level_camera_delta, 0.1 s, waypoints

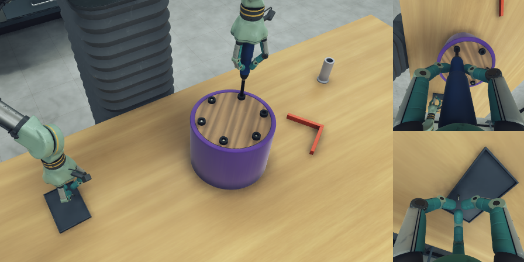R -379 944 572, 0 100 0, -77 0 -64, 11, tips 0 -14 133, 12 7 133, -12 7 132. L 139 644 801, 0 100 -3, 97 -1 -25, 21, tips 0 19 146, 20 -13 146, -11 -6 145. Base. Camera 973, 0 76 65, 100 0 0

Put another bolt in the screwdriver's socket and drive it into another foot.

R501500500500500500500i500500500m501500500 L500520502499500502485t500475486i469520479m527514479 B500500500
